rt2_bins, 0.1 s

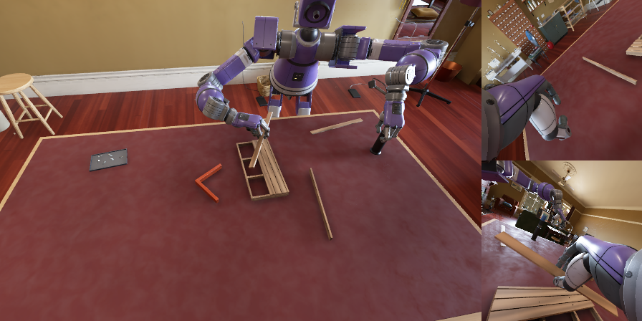R 504 -164 133, -3 51 -86, 19 85 50, 15, tips 15 31 124, 24 61 126, 6 60 125, -10 43 56. L 510 279 178, 0 0 -100, -100 0 0, 15, tips 17 -26 106, 17 -68 107, 6 -43 74, -10 -40 66. Base. Camera 1266 -178 789, -68 -6 -73, -11 99 2

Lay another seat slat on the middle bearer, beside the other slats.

0 128 125 125 123 121 138 253 128 128 128 128 128 128 128 128 128 128 128 128 128 128 128 128 128 128 213 128 128 128 128 128 128 128 128 128 128 128 128 128 128 128
